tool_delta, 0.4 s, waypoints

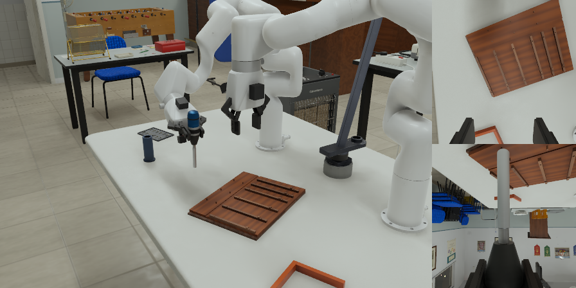R -86 471 1234, 43 30 -85, 90 -1 45, 37. L 72 388 1063, 0 100 0, 83 0 55, 62. Camera 688, -1 39 92, 100 3 0

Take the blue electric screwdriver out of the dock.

R487517584489496496463 L551466471500499509500
